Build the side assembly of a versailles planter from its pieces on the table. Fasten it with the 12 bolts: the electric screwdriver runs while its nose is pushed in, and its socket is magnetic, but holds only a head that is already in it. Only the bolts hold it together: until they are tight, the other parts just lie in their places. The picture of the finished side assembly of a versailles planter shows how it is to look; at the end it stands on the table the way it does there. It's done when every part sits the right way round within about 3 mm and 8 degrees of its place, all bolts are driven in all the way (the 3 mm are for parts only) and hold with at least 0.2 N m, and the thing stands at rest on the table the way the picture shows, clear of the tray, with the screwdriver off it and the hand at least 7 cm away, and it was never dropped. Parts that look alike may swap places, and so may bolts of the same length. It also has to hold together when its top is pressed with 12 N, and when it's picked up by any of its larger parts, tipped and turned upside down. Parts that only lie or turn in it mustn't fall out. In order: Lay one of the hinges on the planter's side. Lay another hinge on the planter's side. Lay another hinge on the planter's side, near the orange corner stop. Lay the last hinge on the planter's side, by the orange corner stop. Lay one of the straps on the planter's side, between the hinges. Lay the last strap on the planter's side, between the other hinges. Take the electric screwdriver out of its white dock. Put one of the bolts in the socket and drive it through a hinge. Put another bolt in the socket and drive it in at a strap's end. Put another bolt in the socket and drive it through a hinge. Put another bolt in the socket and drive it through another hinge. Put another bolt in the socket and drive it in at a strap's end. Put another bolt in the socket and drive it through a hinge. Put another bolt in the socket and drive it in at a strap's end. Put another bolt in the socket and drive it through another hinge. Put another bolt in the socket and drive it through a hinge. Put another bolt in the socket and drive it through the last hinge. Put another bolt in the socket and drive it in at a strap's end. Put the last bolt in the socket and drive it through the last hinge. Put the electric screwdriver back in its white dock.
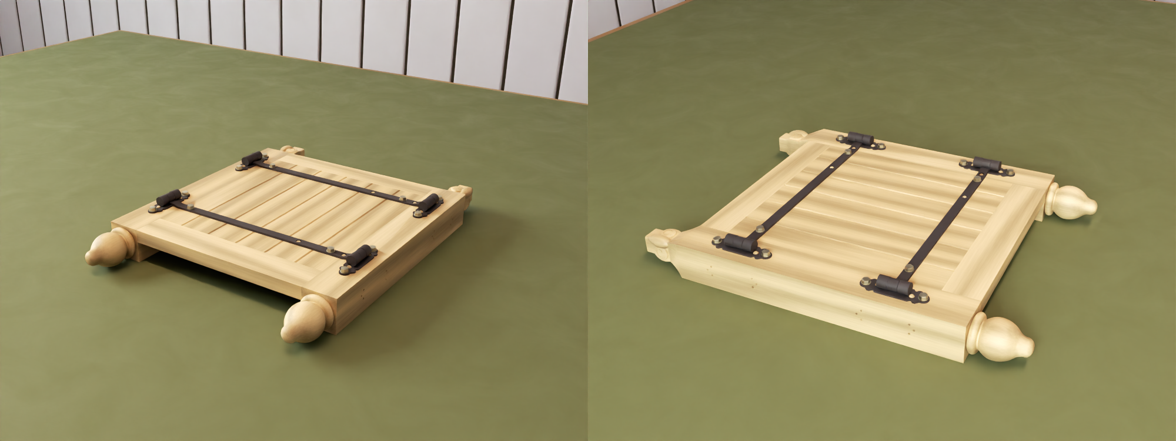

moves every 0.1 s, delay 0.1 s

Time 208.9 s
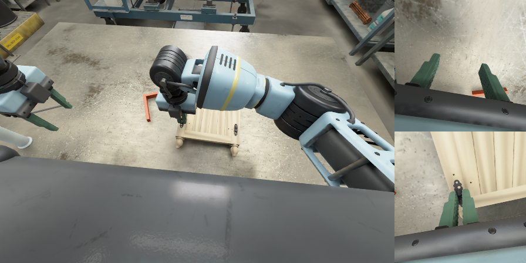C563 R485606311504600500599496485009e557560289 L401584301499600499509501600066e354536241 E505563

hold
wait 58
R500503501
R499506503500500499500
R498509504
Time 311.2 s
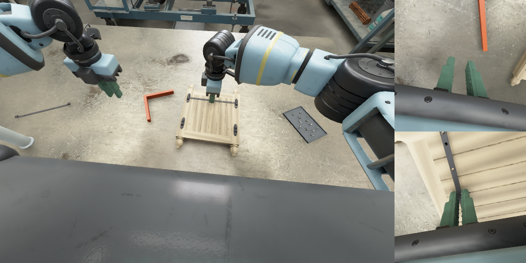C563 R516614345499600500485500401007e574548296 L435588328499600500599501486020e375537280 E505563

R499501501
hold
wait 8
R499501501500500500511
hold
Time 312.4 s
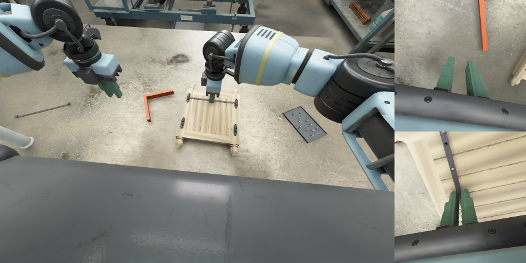C563 R516614346499600500485500401007e574548296 L435588328499600500599501486020e375537280 E505563

hold
hold
hold
hold
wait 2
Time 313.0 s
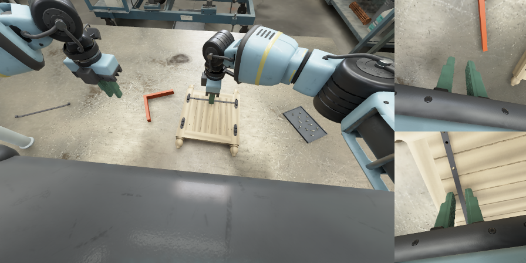C563 R515614346499600500485500401018e574548296 L435588328499600500599501486020e375537280 E505563

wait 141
E497497
E483483
E465464
E456455
E465464
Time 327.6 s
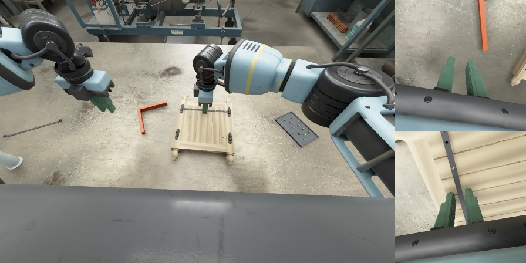C558 R509616347499600500490500401018e569550300 L429590326499600500600501491020e371539275 E500558

hold
hold
hold
hold
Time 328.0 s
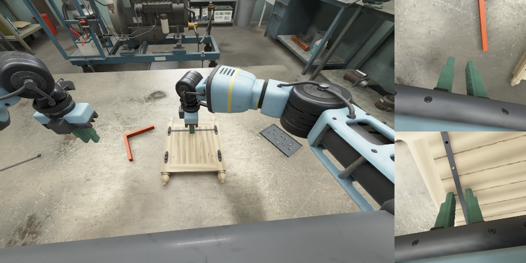C552 R491620345499600500503500400018e557553306 L415593314499600499600501504020e365542256 E495552

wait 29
R500499500
R500496500
R500492501
R500487501
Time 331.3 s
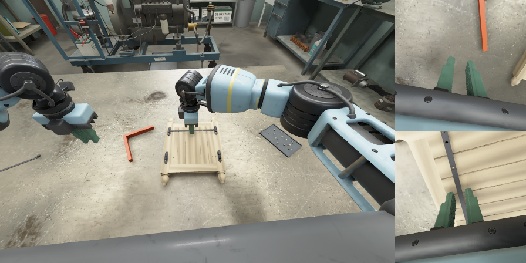C552 R491618345499600500503500400018e557553306 L414593314499600499600501504020e365542255 E495552

R501483500
R501482500
R501485500
R500490500
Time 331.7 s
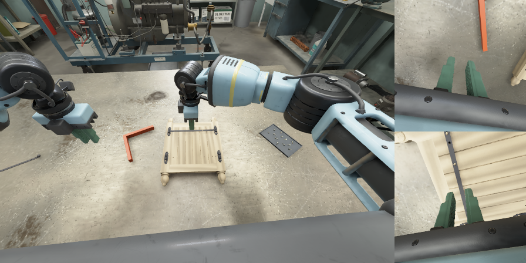C552 R491611345499600500503500400018e558549307 L414593314499600499600501504020e365543255 E495552

R500495500
R499498500
hold
hold
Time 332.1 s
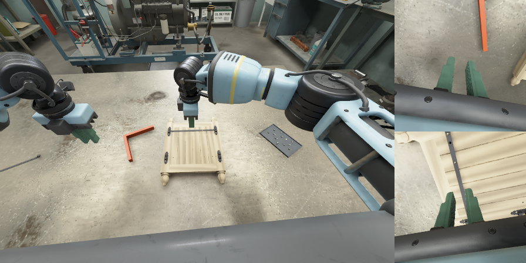C552 R491609345499600500503500400018e558548307 L414593314499600499600501504020e365543255 E495552

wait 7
B500502500
B500504500
B500506500
B499508500
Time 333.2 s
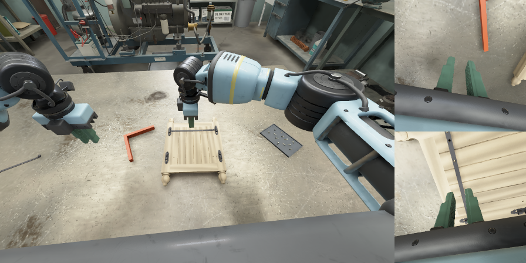C553 R493611343499600500503500400018e561550305 L417595311499600499600501504020e367545253 E495552

B499511500
B500513500
B500515500
B499517500
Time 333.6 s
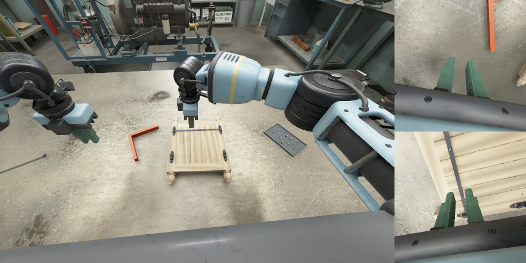C552 R495609350499600500502500400018e563547311 L418592318499600500600501503020e369542261 E495552

B499519500
B499521500
B499523500
B499525500
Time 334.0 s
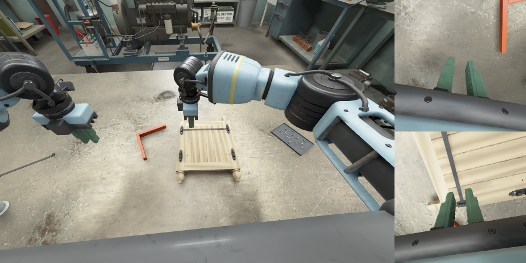C551 R492607346499600500502500400018e560546308 L415591315499600500600501504020e366541257 E495552

R500500500 B499527500
B499529500
B499530500
B499531500
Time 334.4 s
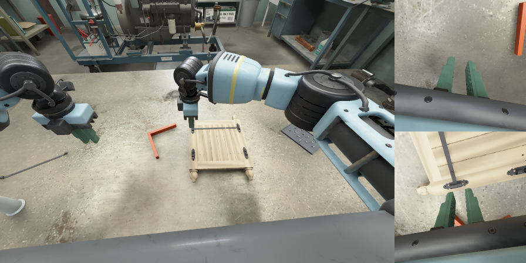C552 R493605342499600500503500400018e563544304 L417589310499600499600501505020e369539251 E495552

B498533500
B498534500
B499535500
B499536500
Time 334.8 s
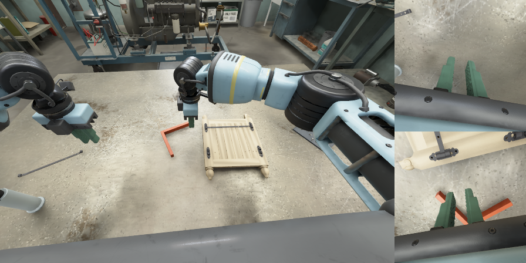C551 R495606346499600500503500400018e564545308 L419590315499600500600501504020e371539257 E495552

B498537500
B498538500
B498539500
B499539500
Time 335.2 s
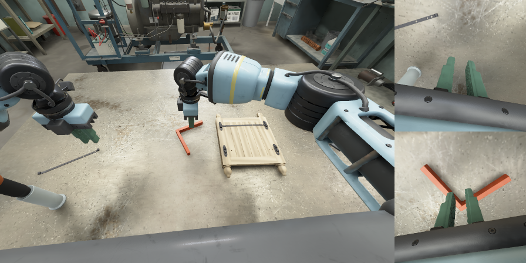C551 R494607346499600500503500400018e563546308 L417591314499600500600501504020e369541257 E495552

B499539500
B498539500
B498540500
B498540500
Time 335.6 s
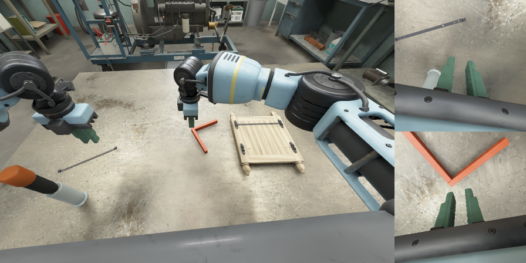C552 R492611345499600500503500400018e561549307 L415594314499600499600501504020e367544256 E495552

B499540500
B499539500
B498539500
B498538500
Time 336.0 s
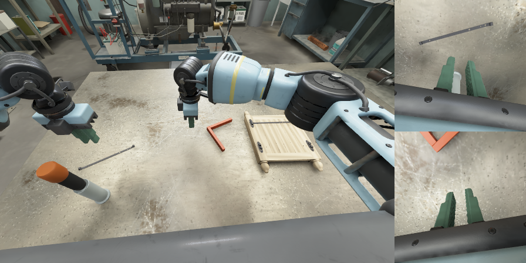C552 R487608346499600500503500400018e556546308 L410591314499600499600501504020e363541256 E495552

B498537500
B499537500
B499536500
B499535500
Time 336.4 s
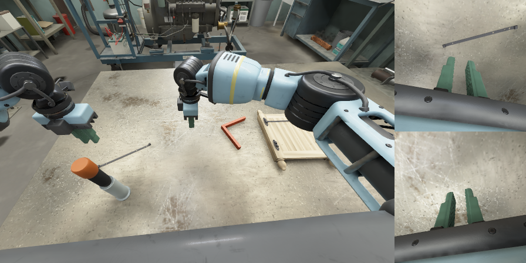C553 R494609341499600500502500400018e563547302 L417592310499600500600501503020e369542252 E495552

B498534500
B498532500
B499530500
B499529500
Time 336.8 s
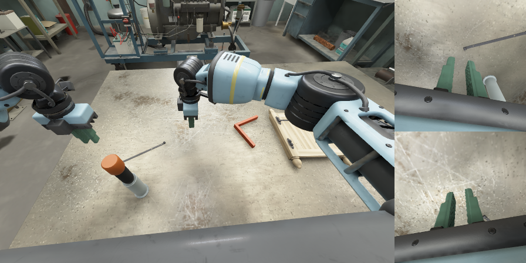C553 R491609345499600500503500400018e560547307 L415592313499600500600501504020e367542255 E495552

B499528500
B499526500
B499524500
B499522500
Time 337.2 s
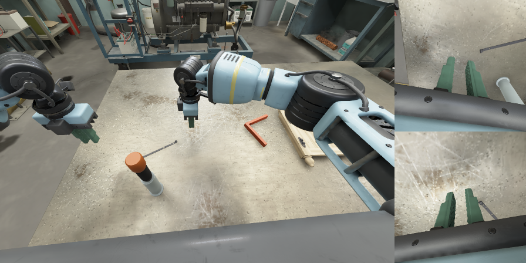C552 R492606344499600500504500400018e561544306 L416589312499600500600501505020e368539253 E495552

B499520500
B499518500
B499516500
B499514500
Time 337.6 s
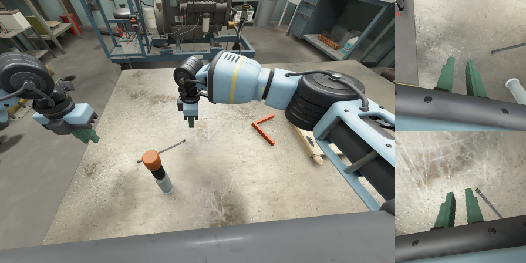C552 R495609348499600500504500400018e564547311 L419593316499600499600501505020e370542258 E495552

B500512500
B500510500
B500507500
B500505500
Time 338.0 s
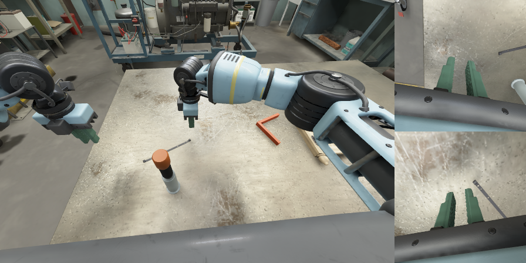C552 R493606344499600500503500400018e561544305 L417589312499600499600501504020e367539254 E495552

hold
hold
hold
hold
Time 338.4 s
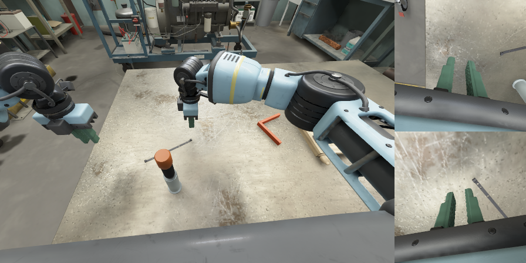C552 R495609344499600500502500400018e562547305 L418592313499600499600501503020e368542256 E495552

hold
hold
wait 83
R498500499500499500505 L498500498
R495501495500497500500 L495500495
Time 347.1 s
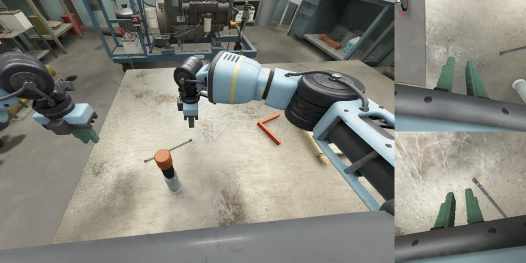C552 R495609344499600500502500400018e562547305 L418592313499600499600501503020e367542256 E495552

R490502490500493500500 L490500489
R484504485500489500500 L483500482
R479505480500485500500 L476499475
R475507475500482499500 L472499470
